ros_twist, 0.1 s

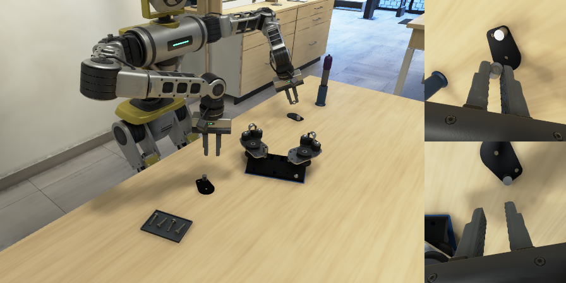R 380 -155 105, 0 1 -100, -81 -59 0, 24. L 367 390 85, 21 33 -92, -76 -54 -37, 14. Base. Camera 919 -796 638, -55 66 -51, 77 64 0

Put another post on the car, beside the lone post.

right_twist: {linear: {x: -0.033, y: -0.043, z: -0.143}, angular: {x: -0.01, y: 0.04, z: -0.26}}
right_gripper: {position: 0.024}
left_twist: {linear: {x: 0.101, y: -0.205, z: 0.019}, angular: {x: -0.39, y: -0.62, z: 0.60}}
left_gripper: {position: 0.000}
cmd_vel: {linear: {x: 0.000, y: 0.000}, angular: {z: 0.00}}
